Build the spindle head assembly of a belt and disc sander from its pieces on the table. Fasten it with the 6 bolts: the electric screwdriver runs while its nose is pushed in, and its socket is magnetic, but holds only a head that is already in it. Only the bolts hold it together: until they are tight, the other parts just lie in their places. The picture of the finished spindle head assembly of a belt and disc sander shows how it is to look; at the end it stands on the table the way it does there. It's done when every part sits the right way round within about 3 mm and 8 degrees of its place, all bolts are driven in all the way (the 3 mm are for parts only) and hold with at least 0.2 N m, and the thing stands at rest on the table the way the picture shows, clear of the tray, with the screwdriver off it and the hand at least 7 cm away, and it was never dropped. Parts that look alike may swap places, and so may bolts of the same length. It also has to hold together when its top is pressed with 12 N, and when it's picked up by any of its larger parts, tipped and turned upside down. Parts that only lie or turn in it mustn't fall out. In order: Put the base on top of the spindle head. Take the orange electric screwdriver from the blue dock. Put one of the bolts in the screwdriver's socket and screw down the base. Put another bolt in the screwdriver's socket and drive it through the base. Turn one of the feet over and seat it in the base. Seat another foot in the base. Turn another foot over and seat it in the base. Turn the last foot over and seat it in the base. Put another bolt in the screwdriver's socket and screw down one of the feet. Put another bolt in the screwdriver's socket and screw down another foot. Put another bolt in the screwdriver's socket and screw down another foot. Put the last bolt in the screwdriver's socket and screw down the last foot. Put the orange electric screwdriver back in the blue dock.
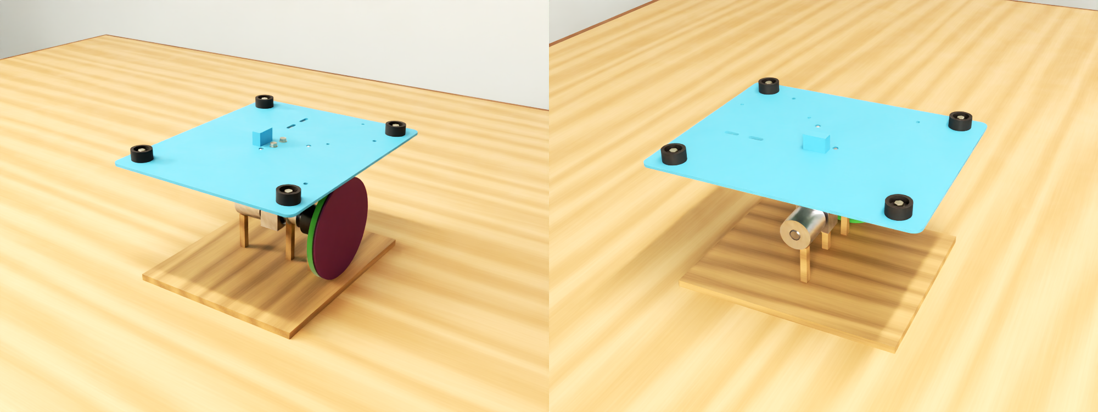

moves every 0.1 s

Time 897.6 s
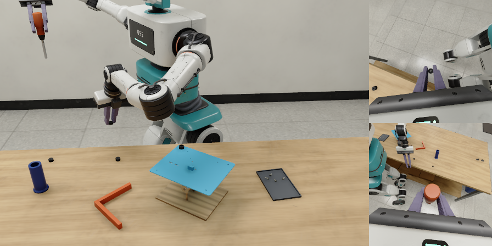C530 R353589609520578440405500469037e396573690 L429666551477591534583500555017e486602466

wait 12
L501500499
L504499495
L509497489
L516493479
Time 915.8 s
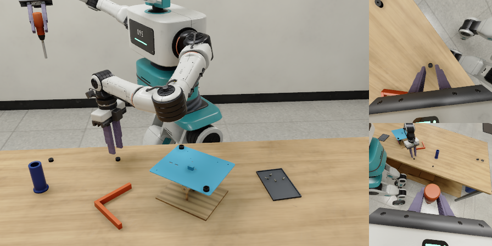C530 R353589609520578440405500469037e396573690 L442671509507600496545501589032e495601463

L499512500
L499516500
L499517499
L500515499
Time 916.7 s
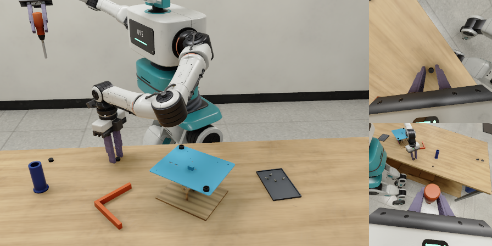C530 R353589609520578440405500469037e396573690 L442681509507600496545501589032e495605464

hold
L500500500
hold
hold
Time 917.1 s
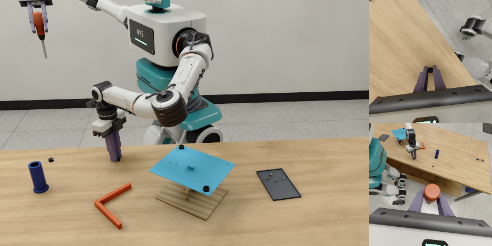C530 R353589609520578440405500469037e396573690 L442681508507600496545500589017e495605464

hold
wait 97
L500497500
L501492500
L504486497500499500500
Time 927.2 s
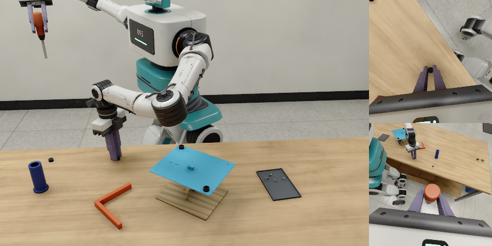C530 R353590609520578440405500469037e396573690 L442680509507600496545501589017e495604464

L508480491500499498500
L513478480501499496500
L518481468501498494500
L521483461502497492500
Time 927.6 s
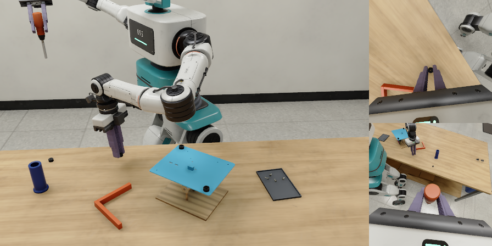C530 R353590609520578440405500469037e396573690 L446671502511599497543498590017e503599461

L523482459502497491500
L526480461502497493500
L528479463504496495500
L529478465507496495500
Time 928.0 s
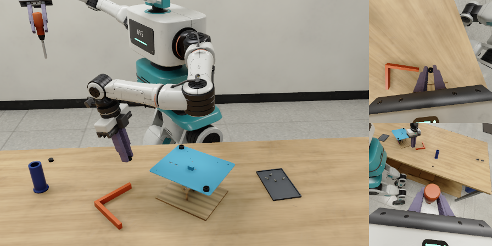C530 R353590609520578440405500469037e396573690 L457663484522598502538490592017e517594459

L529478467507496495500
L529478470508495497500
L529476473510495500500
L531475476511494503500
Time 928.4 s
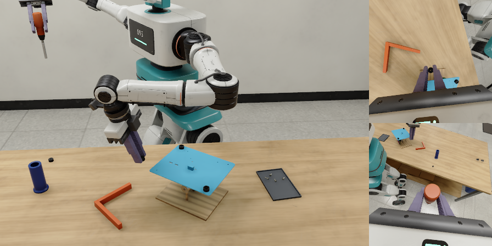C530 R353590609520578440405500469037e396573690 L472652469524595519530474592017e532590460

L534476480512494504500
L535477482513494507500
L536478484515493512500
L537479487515492518500
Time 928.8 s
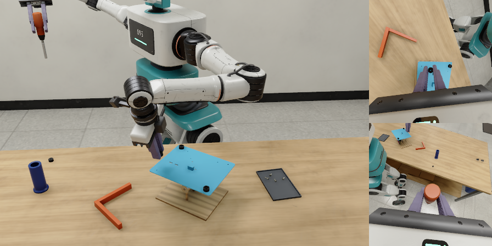C530 R353590609520578440405500469037e396573690 L488641460509591540525459588017e551586466

L537479489515491523500e550495530
L536483490513490528500
L534489491511489533500e544499538
Re501497501 L533495493507489535500
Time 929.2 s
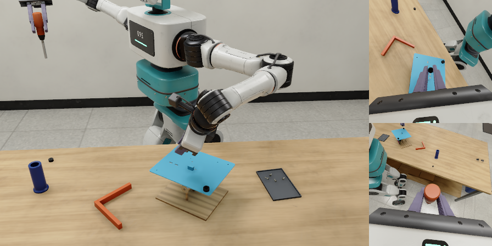C530 R353590609520578440405500469037e395574689 L504634456465576555532454583017e572584481

L531500495503488536500e534510540
Re501498501 L530505497498487536500
L528510498495485536500e524531541
Re501497501 L529513499493484534500
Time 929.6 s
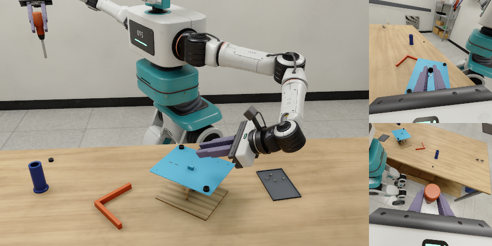C530 R353589609520577440405500469037e396572690 L516635454424548545535471589017e585591500

L532519500491483531500e511546538
L528519500491484525500
L518519502493489517500
L509519502496494508500
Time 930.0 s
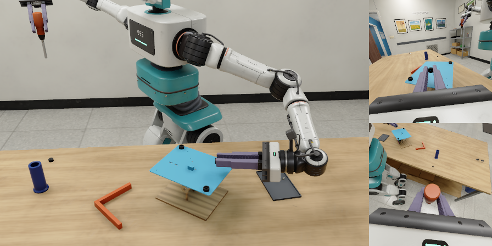C530 R353589609520578440405500469037e396573690 L530644455402510517517498598017e587610513

L503516501499498502500
L501511501
hold
hold
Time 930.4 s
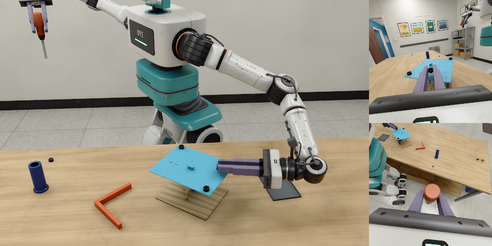C530 R353589609520578440405500469037e396573690 L531648455402508515515499599017e586613513

L500500500500500500500
hold
hold
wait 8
L500501500
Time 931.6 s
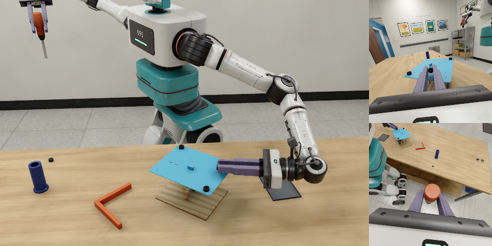C530 R353589609520578440405500469037e396573690 L531648455402508515515499599017e586613513

L500504500
L499507500
L500507500
L501505500
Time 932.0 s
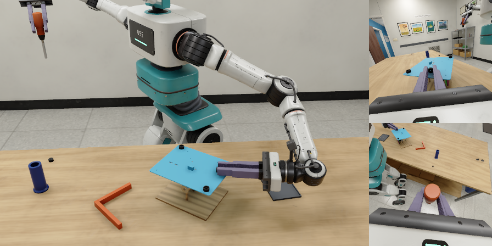C530 R353589609520578440405500469037e396573690 L530651455402508516516499599017e586614513

hold
L500502500500500500515
L500502500500500500511
hold
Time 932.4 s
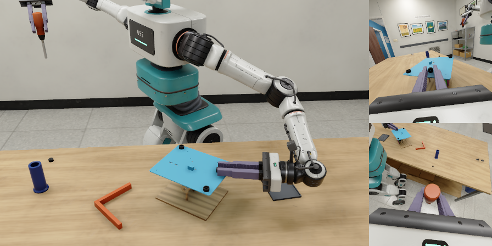C530 R353590609520578440405500469037e396573690 L531651455402508516516499599031e585615512

hold
hold
hold
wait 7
L500498500
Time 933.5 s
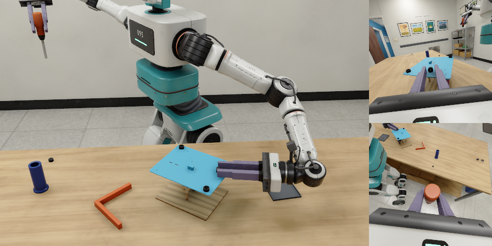C530 R353589609520578440405500469037e396573690 L530651455402508516515499599028e585615512

L500492500
L500488500499500496505
L498490501498500486500
L496495502496500475500
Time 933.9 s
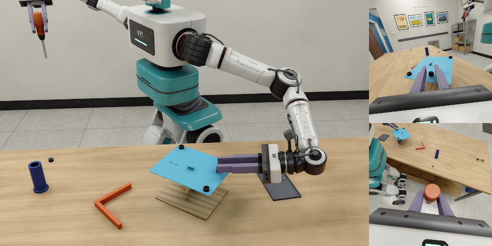C530 R353589609520578440405500469037e396573690 L530647455403518515515499599028e588608515

L495501502494500466500
L496505501493500461500
L498505500493500459497
L499503500493500459500
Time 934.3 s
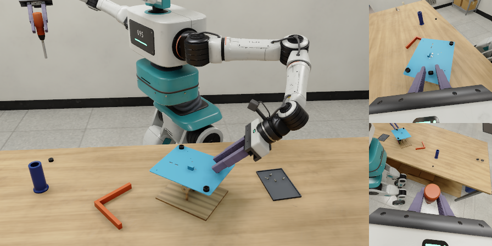C530 R353589609520578440405500469037e396573690 L528648456429570511515500599033e593581519

L499502500493500459500e487439488
L500500501493500458500
L502498500493500458500e470449467
L502497500493500460500
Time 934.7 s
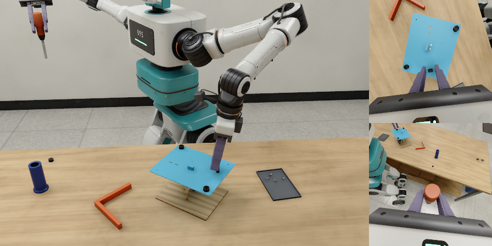C530 R353590609520578440405500469037e396573690 L528648456487599502516500599030e583556509

L502495500494500464500
L502494500494499470500
L501495499495499479500
L500497499498499488500
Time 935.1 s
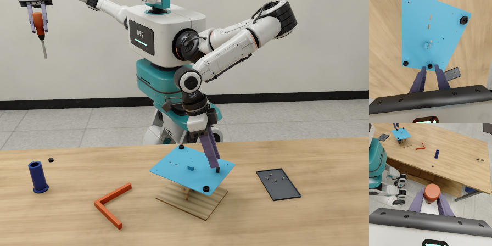C530 R353590609520578440405500469037e396573690 L528646456534594493516501599030e569551490

hold
hold
L501499500500500500500
hold
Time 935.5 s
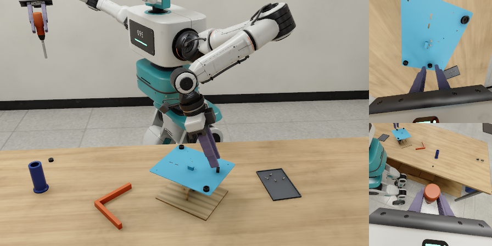C530 R353589609520578440405500469037e396573690 L528645456537593493515501599030e567552488

hold
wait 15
L500502500
L500507499
L501512499
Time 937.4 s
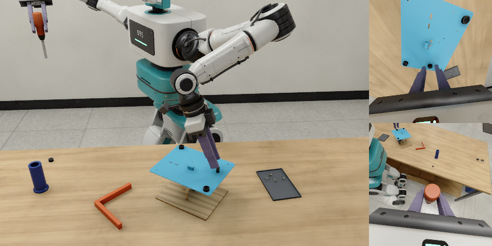C530 R353589609520578440405500469037e396573690 L528646456536593493515501599030e567552487

L501513499
L500512499
L500510499
L500507499
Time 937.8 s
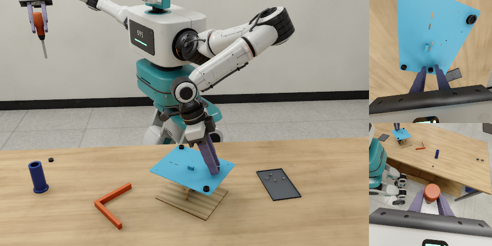C530 R353589609520578440405500469037e396573690 L528652455537593494515501599030e566554485

hold
hold
L500501500500500500470
hold
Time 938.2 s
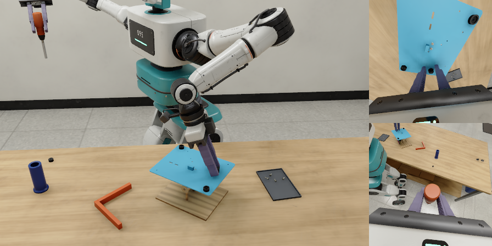C530 R353589609520578440405500469037e396573690 L528653455537593493515501599030e566554485

hold
hold
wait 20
L500500500
L500495500e503501502
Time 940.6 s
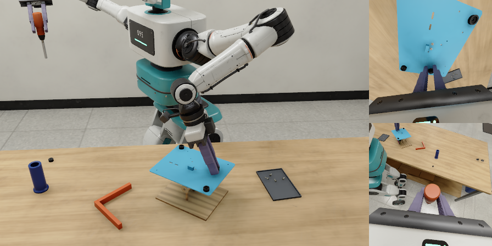C530 R353590609520578440405500469037e396573690 L528653455537593493515501599017e566554485

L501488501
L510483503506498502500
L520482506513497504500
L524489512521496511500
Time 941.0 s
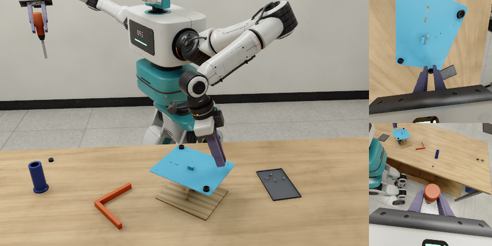C530 R353590609520578440405500469037e396573690 L532646457533594503513492599017e569551491

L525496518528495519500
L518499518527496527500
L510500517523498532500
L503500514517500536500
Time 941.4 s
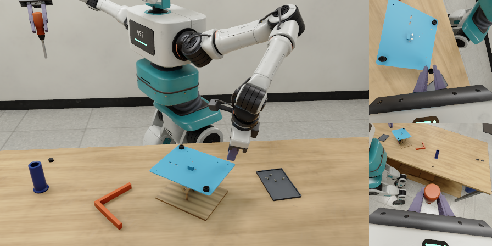C530 R353589609520578440405500469037e396573690 L540646465488589544521459589017e577555498

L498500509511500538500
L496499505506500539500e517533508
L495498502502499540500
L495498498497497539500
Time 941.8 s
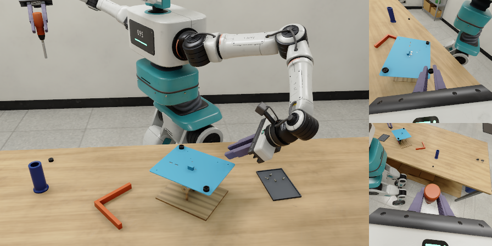C530 R353589609520578440405500469037e396573690 L539645467444566550540469586017e585569502

L496498496493496538500
L498502496493496530500
L499507497495497519500
L499511499497499509500
